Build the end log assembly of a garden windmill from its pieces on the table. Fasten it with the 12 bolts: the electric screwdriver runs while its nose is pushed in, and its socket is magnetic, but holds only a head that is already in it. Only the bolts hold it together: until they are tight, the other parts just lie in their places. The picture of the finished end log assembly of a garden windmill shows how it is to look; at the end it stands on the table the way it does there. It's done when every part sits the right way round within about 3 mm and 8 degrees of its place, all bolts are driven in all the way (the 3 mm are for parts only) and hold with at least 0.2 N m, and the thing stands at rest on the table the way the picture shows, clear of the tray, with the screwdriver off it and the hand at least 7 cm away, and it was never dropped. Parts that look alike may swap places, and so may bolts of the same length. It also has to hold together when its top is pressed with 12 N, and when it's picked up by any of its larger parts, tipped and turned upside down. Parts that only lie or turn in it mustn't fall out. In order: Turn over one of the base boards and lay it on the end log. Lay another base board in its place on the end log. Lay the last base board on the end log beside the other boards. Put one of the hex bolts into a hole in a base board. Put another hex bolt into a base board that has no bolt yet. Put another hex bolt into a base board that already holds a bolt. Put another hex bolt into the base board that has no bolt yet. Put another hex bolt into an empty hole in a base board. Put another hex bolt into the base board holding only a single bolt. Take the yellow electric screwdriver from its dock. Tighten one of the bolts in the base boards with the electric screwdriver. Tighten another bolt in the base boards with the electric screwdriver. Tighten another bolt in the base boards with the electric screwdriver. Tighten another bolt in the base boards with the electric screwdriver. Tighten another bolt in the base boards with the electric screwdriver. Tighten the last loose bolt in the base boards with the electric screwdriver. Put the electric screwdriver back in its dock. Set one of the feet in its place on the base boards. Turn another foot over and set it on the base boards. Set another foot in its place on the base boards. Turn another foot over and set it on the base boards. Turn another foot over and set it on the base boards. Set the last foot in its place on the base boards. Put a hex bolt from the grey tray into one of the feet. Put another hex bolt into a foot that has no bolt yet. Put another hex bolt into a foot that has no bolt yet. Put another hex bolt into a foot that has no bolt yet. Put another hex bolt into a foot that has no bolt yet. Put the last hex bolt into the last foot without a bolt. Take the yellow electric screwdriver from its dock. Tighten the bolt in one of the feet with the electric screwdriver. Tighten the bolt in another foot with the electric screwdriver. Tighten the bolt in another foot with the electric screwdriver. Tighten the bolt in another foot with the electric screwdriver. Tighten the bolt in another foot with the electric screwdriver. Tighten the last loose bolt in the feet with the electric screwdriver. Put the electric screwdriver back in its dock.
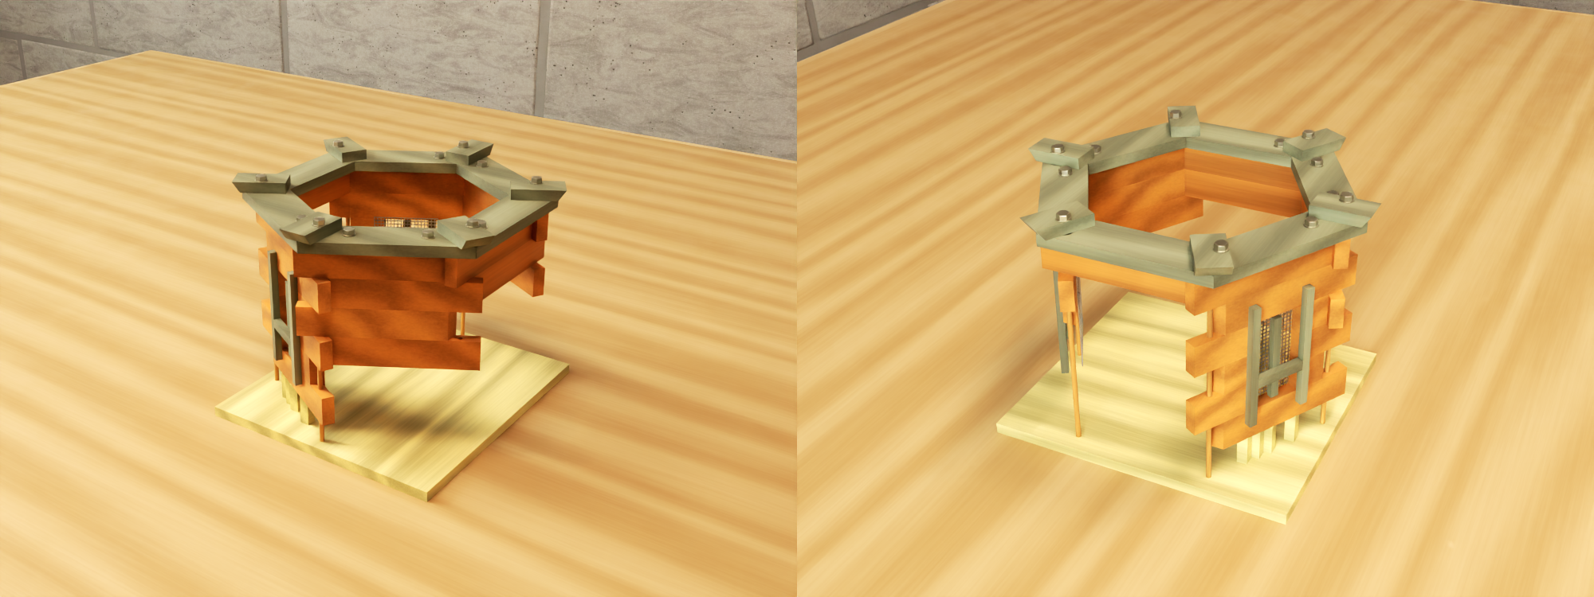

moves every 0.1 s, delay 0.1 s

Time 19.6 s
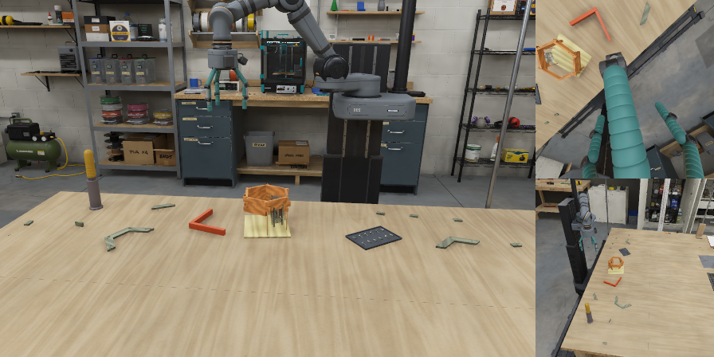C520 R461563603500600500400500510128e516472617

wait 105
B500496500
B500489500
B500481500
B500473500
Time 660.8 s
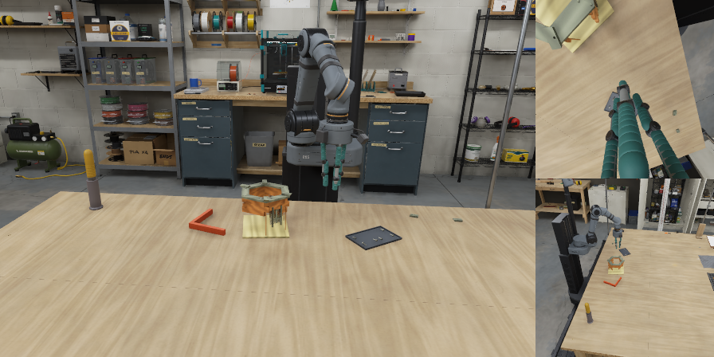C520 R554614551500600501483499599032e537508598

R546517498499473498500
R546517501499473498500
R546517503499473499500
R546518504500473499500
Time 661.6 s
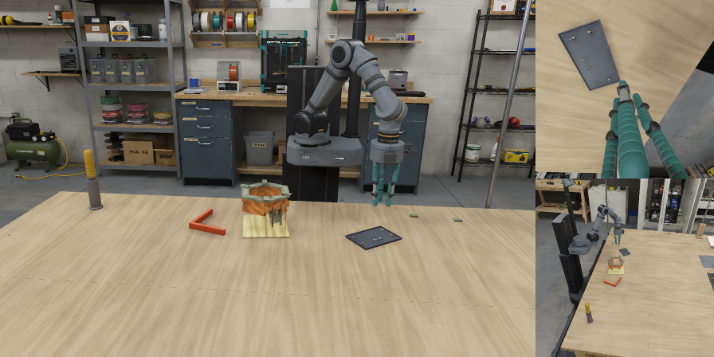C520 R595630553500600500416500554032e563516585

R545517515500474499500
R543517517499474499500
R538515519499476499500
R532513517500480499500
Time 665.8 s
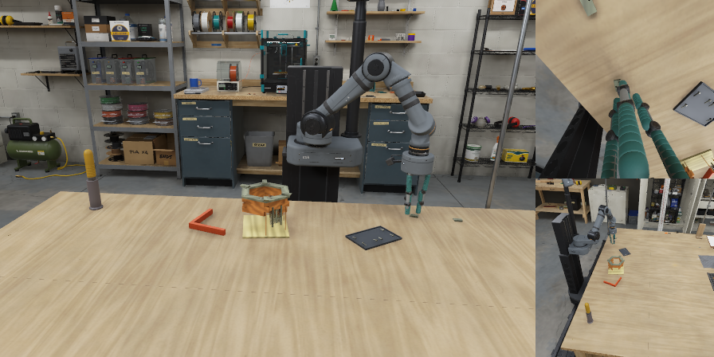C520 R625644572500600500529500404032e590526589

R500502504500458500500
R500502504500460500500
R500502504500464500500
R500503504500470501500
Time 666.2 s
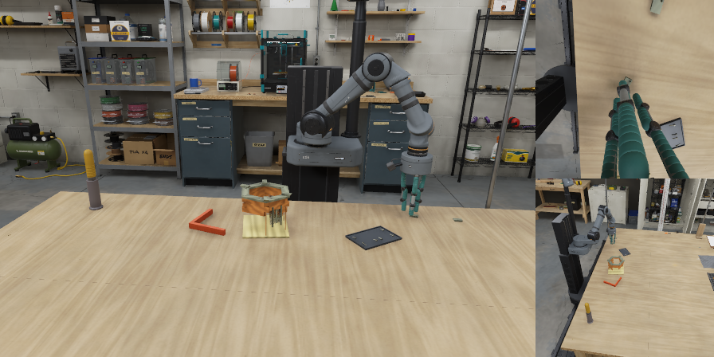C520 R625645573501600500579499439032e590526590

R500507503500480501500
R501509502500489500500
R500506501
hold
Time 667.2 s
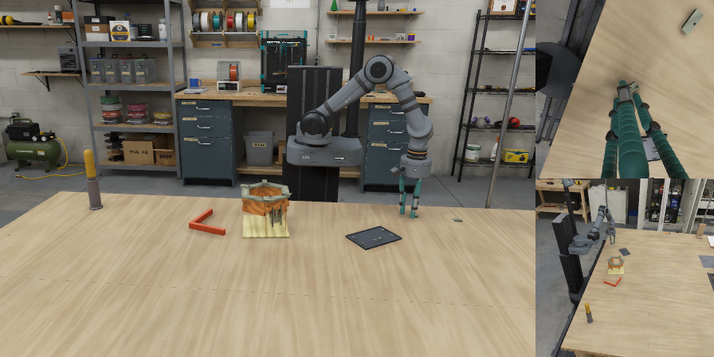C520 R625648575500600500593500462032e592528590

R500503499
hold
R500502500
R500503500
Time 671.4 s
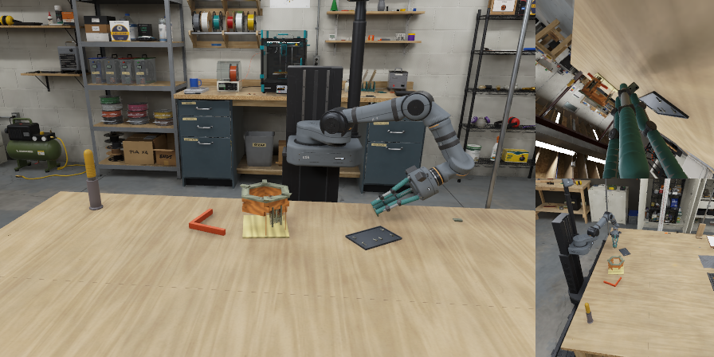C520 R591639562412547496547588502019e625559583

R487507496498494513500
R490505498499495509500
R494503499499497505500
hold
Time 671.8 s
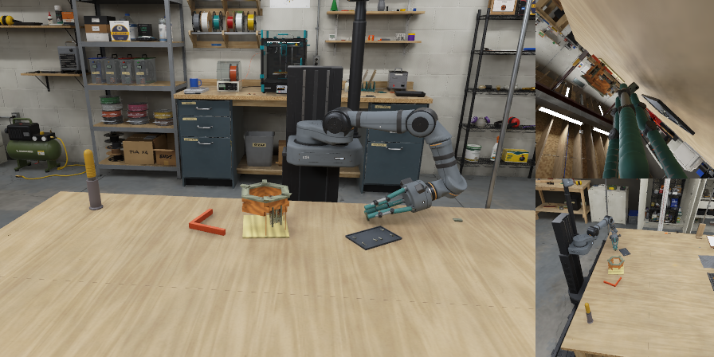C520 R585643561405528488527596504019e629571584

hold
hold
hold
R500501500
R500502500
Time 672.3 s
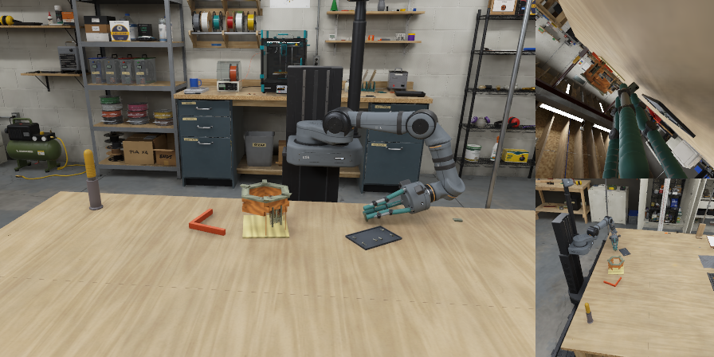C520 R585643561404526487526597504019e630572584

R500503500
R500503500
R501502500
R501502500
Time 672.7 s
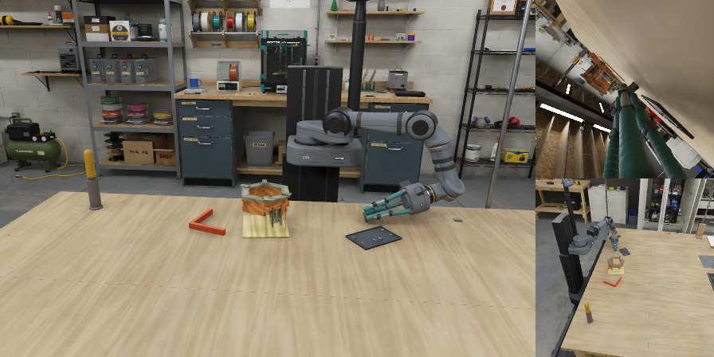C520 R585644561404526487526597504019e630573584

R500503500
R500500500
hold
hold
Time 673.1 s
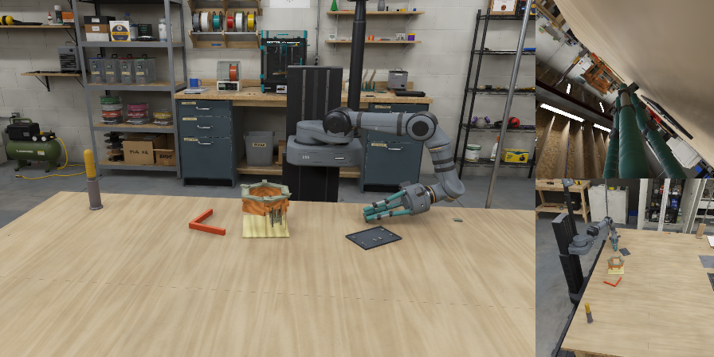C520 R585644561404526487526597503019e630574584

hold
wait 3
R502501500
R504503500
R506503501501500499500
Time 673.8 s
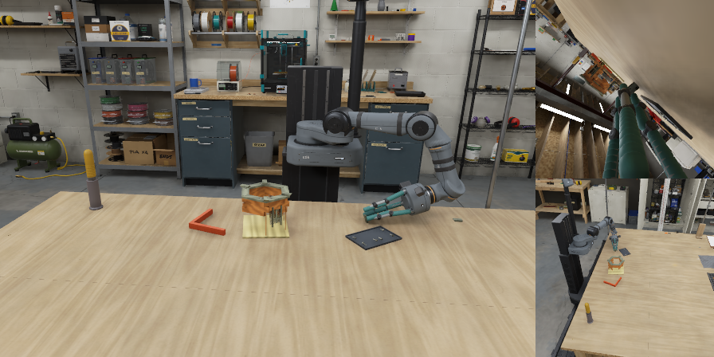C520 R585644561404526487526597503019e630574584

R508503501501500496500
R508503500502500490500
R506502500503500486500
R505501500503500483500
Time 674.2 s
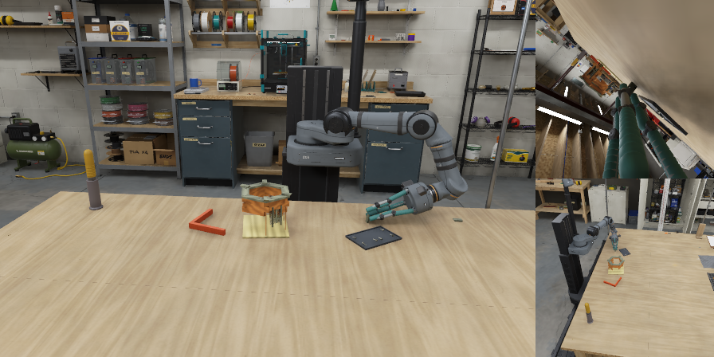C520 R588645561406531487531595505020e630571585

R505501500502500482500
R505501501502501482500
R504502501503501483500
R503502501503501483500
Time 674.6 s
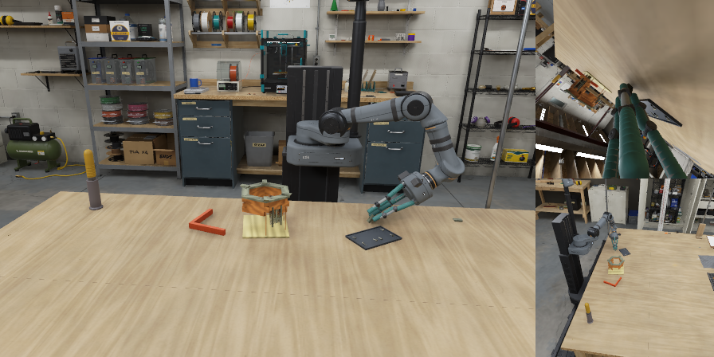C520 R590645561417555488554584507020e623555585

R502503500503500483500
R501503500503500483500
R501503500503501482500
R501503500503501482500
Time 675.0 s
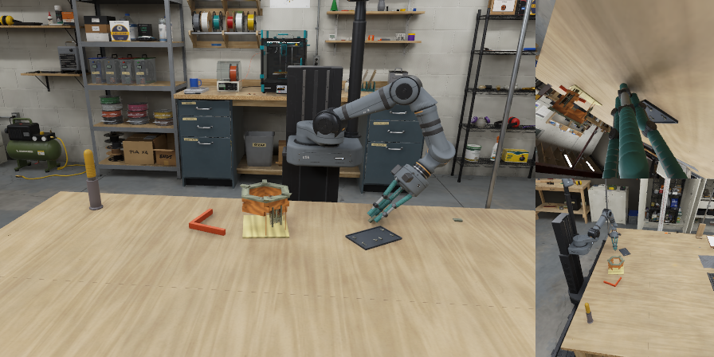C520 R591646562433574490573567510020e611543584

R500502500503500483500
R500502500503500483500
R499503500503500482500
R498504499504500483500
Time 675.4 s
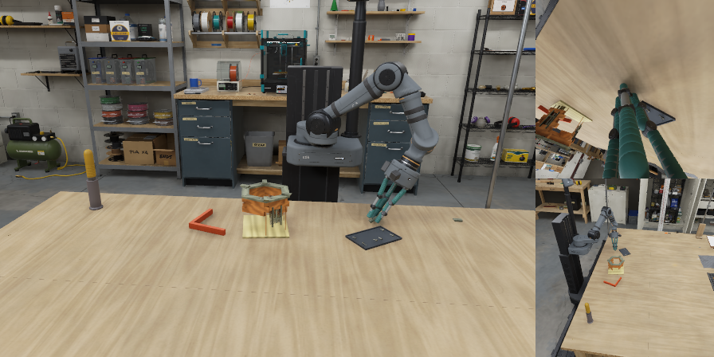C520 R591647562455589493588546512020e597532583

R498503499503501484500
R499502499502501490500
R499501500501500496500
hold
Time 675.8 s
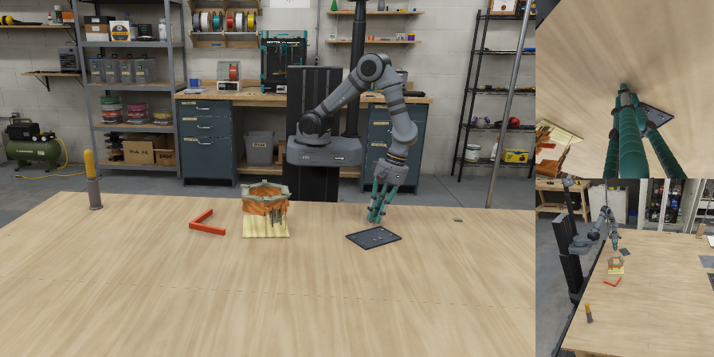C520 R590648561476597496596524512019e584526582

hold
hold
hold
hold
R499500500500500500515
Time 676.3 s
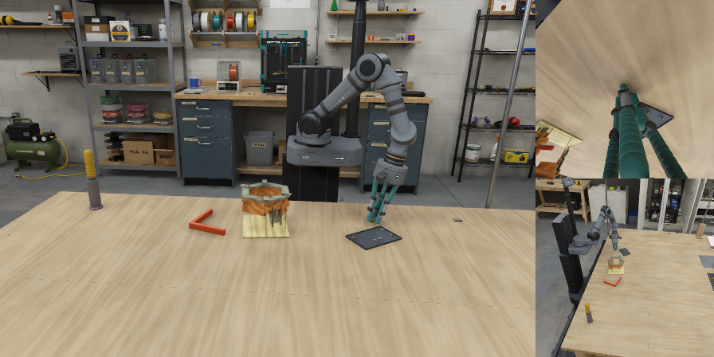C520 R590648561476597496596524513019e584526582

R499500500500500500509
hold
hold
hold
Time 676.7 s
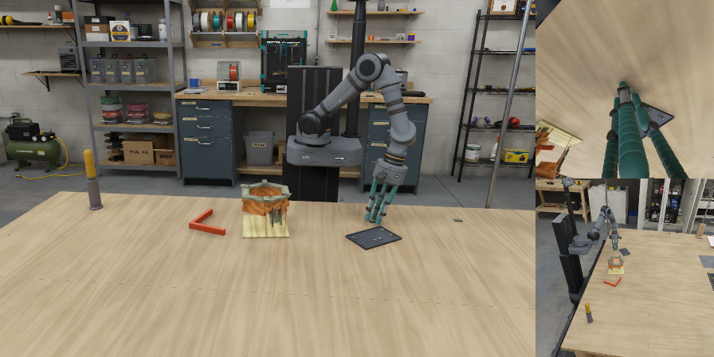C520 R590648561476597496596524513028e583526582

R500498500
R501495500500500500504
R501489500500501500500
R502485499499505499500
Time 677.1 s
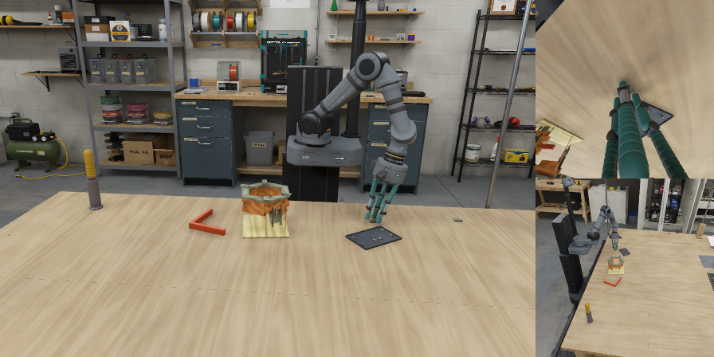C520 R590647562476597497596524513031e583525583

R503487499497515496500
R504493500496525493500
R505497500496532492500
R507499499496535491500
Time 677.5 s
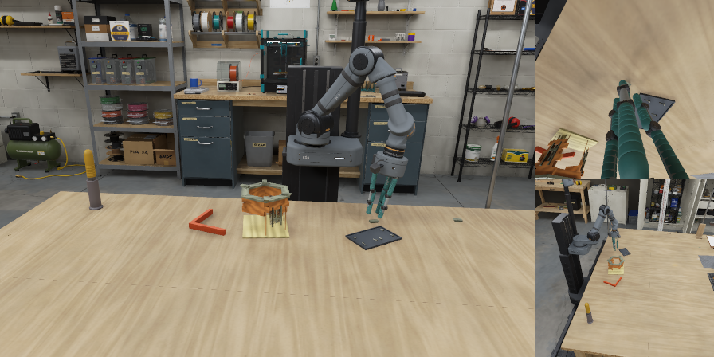C520 R592642561483598497597517485032e578522585

R509500499497534491500
R508500500498533492500
R507500500499529493500
R506500499500523494500
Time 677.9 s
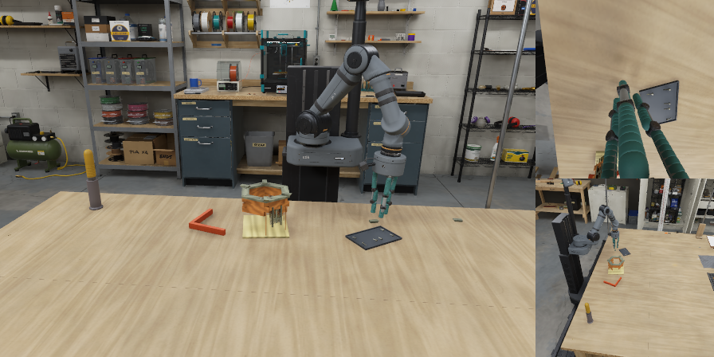C520 R595642561494600499578504438032e574520584

R505500499500517496500
R503500499500512497500
R502500500501507498500
hold
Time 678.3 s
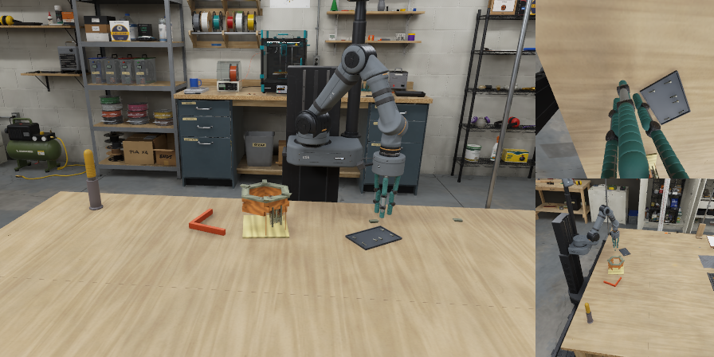C520 R597642561500600500562500421032e572520584

hold
hold
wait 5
R497503501
R493508503
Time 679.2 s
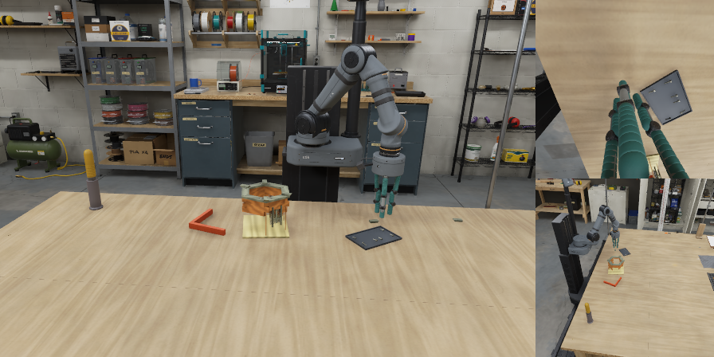C520 R597642561500600500561500421032e572520584

R491512503
R492514502
R496512501
hold
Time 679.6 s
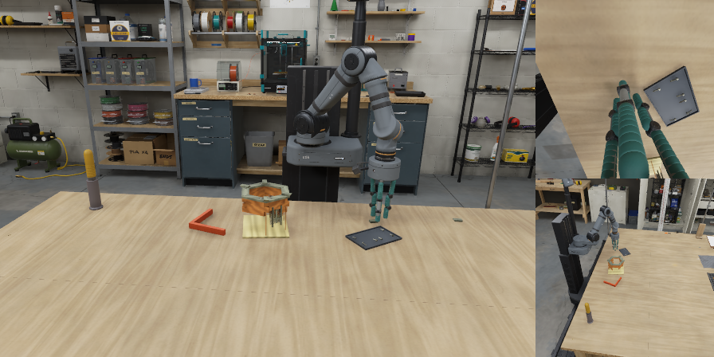C520 R594646562500600500561500421032e572522582

hold
hold
hold
R500501500
R500502500
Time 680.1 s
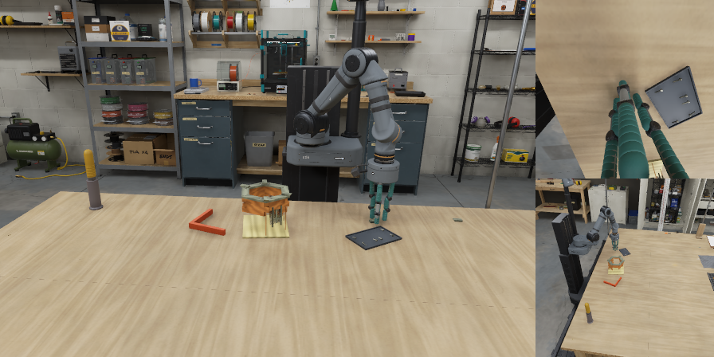C520 R594648562500600500561500421032e573523581

R500503500
R500503500
R500502500
R500502501
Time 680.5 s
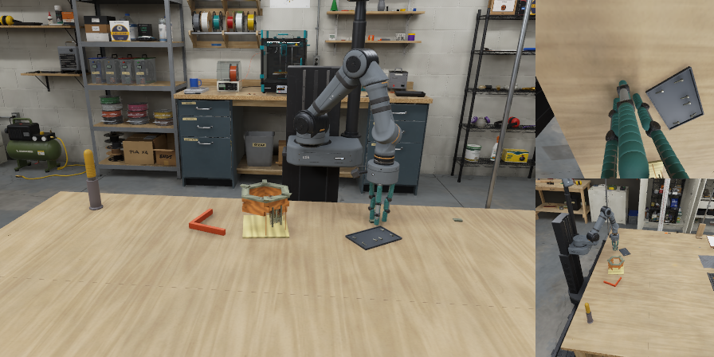C520 R594649562500600500561500421032e573523581

R500502501
R500500500
hold
hold
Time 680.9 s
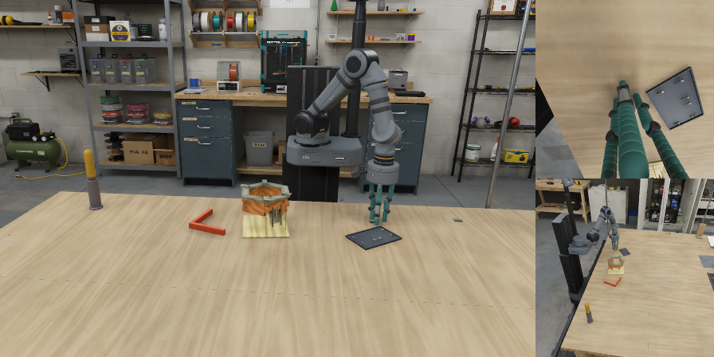C520 R594649562500600500561500421032e573523581

hold
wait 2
R500500500500500500483
hold
hold
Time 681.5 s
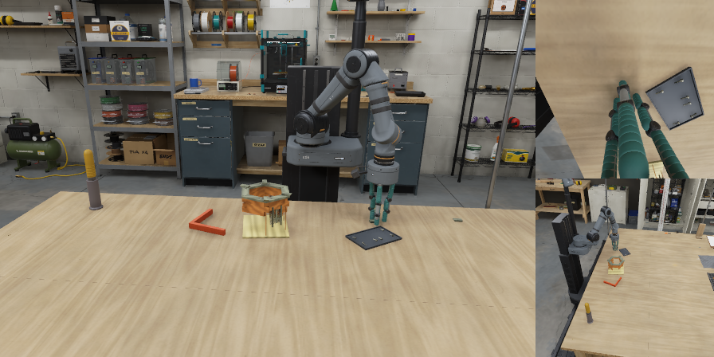C520 R594649562500600500561500421028e573523581

hold
hold
hold
R500500501499500500494
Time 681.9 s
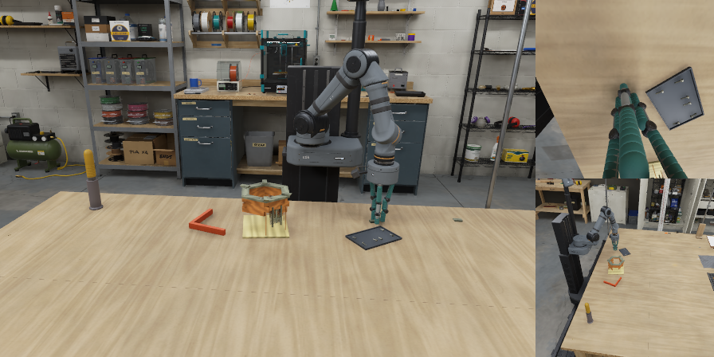C520 R594649562500600500561500421019e573523581

hold
R500500500500499500500
hold
hold
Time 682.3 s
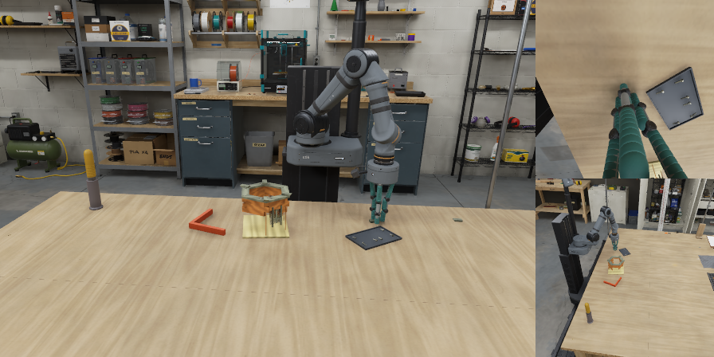C520 R594649562500600500562500421019e573523581

hold
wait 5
R500499500
R499490499500501500500
R496480498500504500500
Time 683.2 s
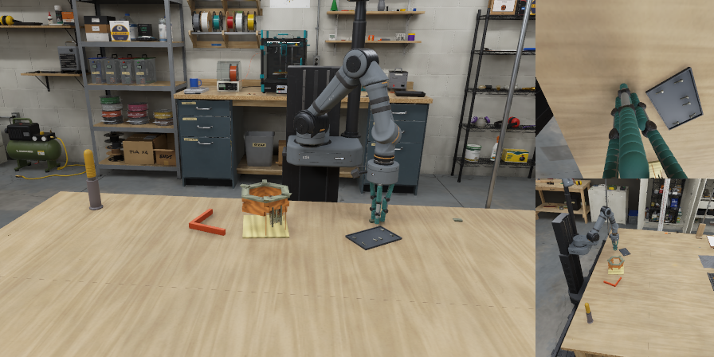C520 R594649562500600500562500421019e573523581

R486474493500513500500
R474474486500522500500
R465475480501528500500
R461476477501530500500
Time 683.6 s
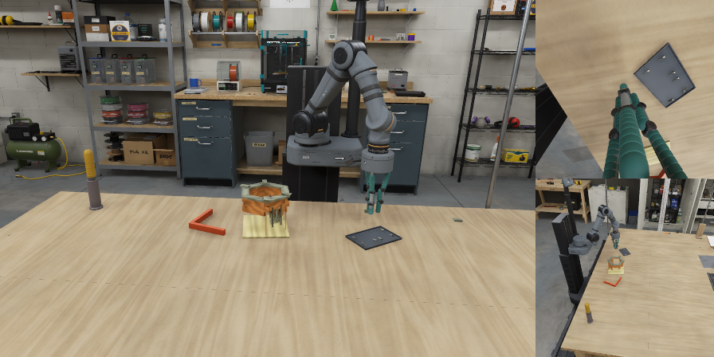C520 R586637558501600500541499409019e564517585

R459477476500531501500
R458477477500531501500
R458477479500531501500
R458477480500531501500
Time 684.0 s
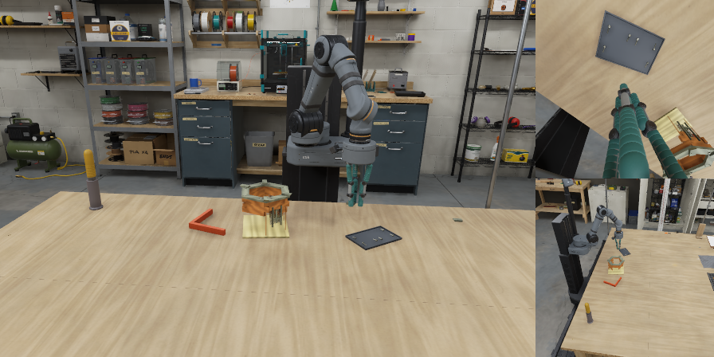C520 R568627548501600500496500400019e549513586

R458477482500530501500
R458476484500530501500
R457475486500531501500
R457475487500531501500
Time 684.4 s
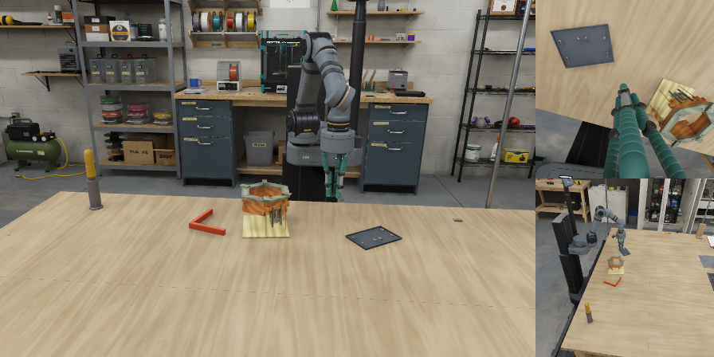C520 R549616541501600500451500413019e539511589

R455479488500530501500
R453485489500531500500
R451492491500531500500
R449497493500530501500
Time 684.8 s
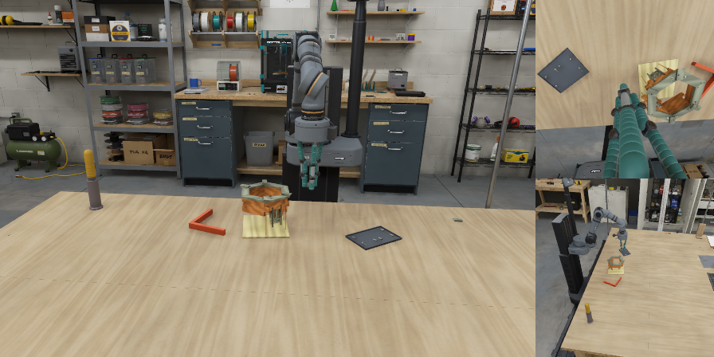C520 R529608536501600500417501445019e530511590

R448500496500530501500
R447501498500531501500
R446500500499531501500
R446500503499530501500
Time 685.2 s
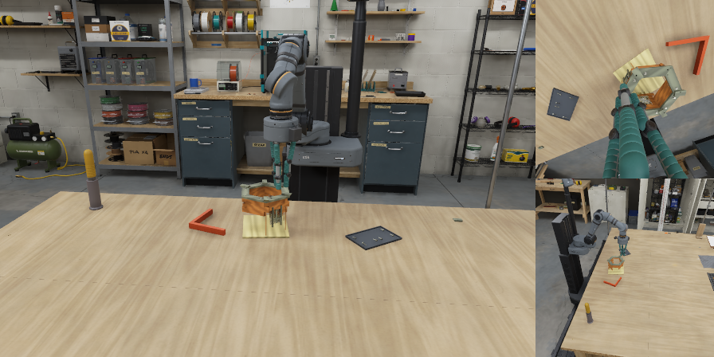C520 R506608535501600500401501488019e520512588

R448500506500529501500
R452502508500529501500
R460506508500525501500
R470510507500520501500
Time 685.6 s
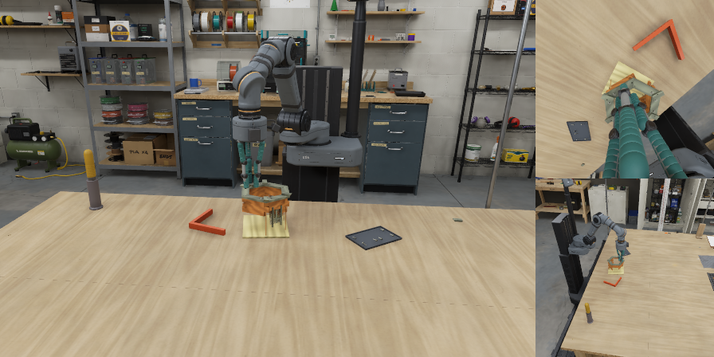C520 R484608538501600500405500532019e509515588

R484514504500512500500
R496515501
R501510501
R501503500
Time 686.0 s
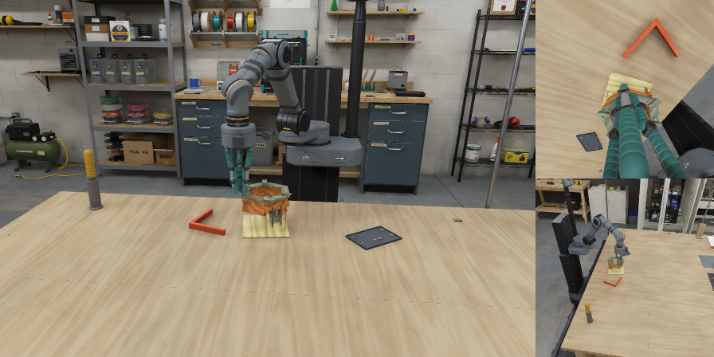C520 R478614540501600500411501546019e504517587

hold
hold
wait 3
R501501500
R502502500500500501500
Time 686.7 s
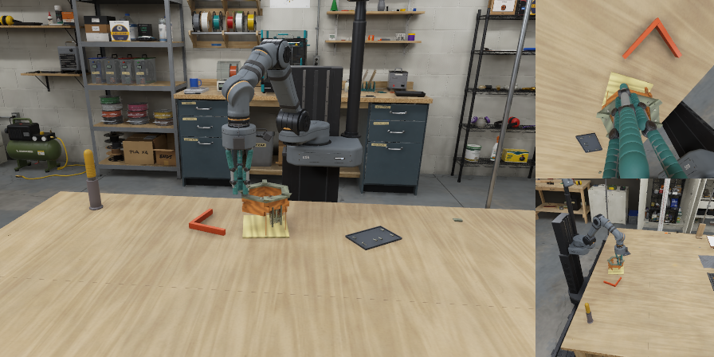C520 R478614539501600500411501545019e505517586

R502503500
R501503500
hold
R500501500
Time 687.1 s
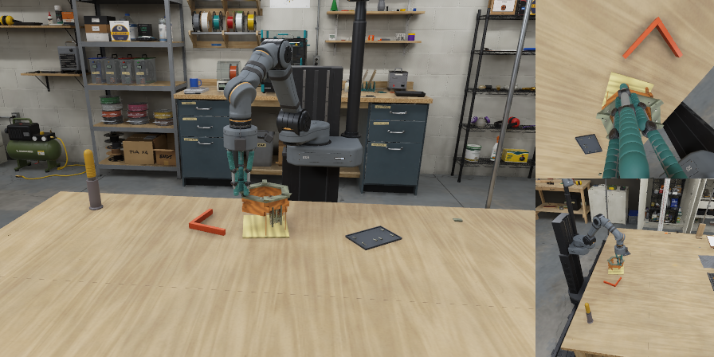C520 R479616539500600500411500545019e505517586

R500501500
hold
R500501500
R500501500
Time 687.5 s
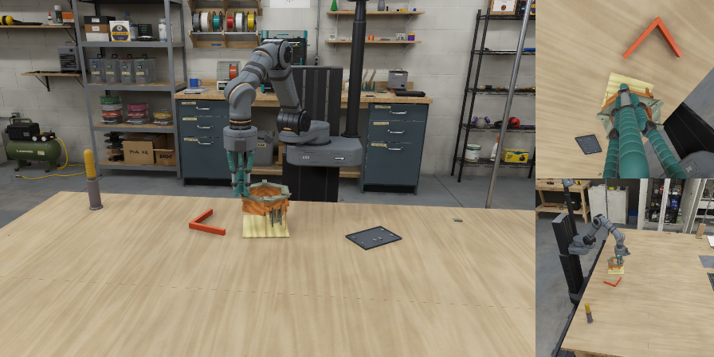C520 R479616539500600500411500545019e505517586

R500502500
R500502500
R500502500
R500502500
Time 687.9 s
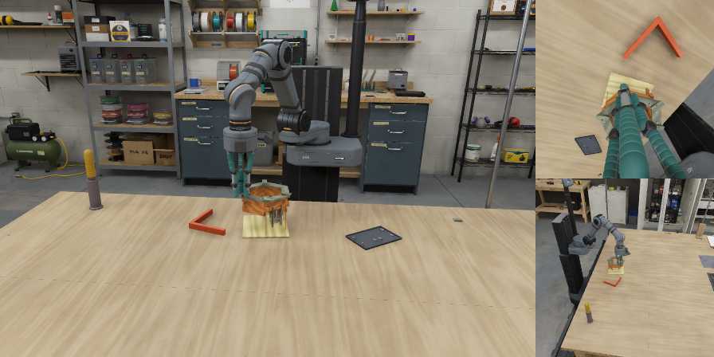C520 R479617540500600500411500545019e505517586

hold
hold
hold
R500501499
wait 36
R500500500500500500515
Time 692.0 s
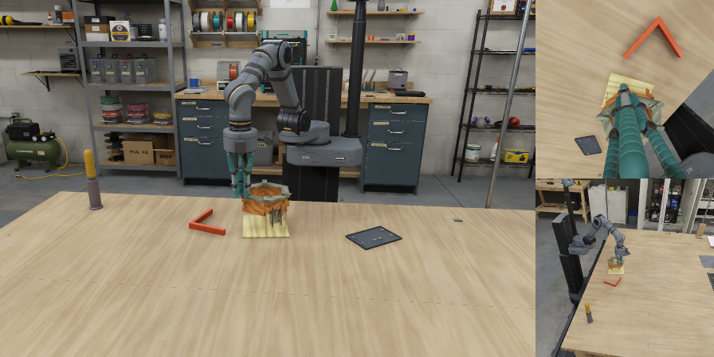C520 R479617539500600500411500545019e505517586

R500500500500500500510
hold
hold
hold
